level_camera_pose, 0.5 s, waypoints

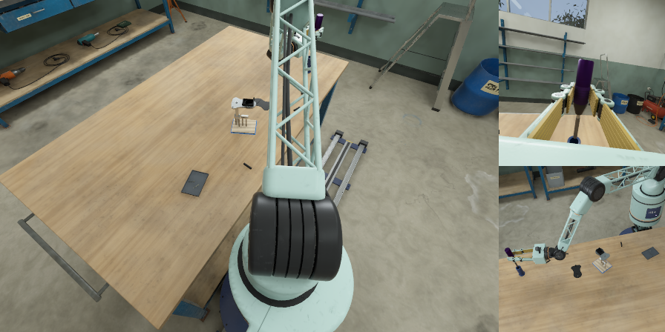R 365 580 1322, 67 1 74, 74 0 -67, 36. Base. Camera 825, 0 81 58, 100 0 0
R591645580567501574574500433036 B500500500

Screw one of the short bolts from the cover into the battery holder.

R591640580567500574574500433024
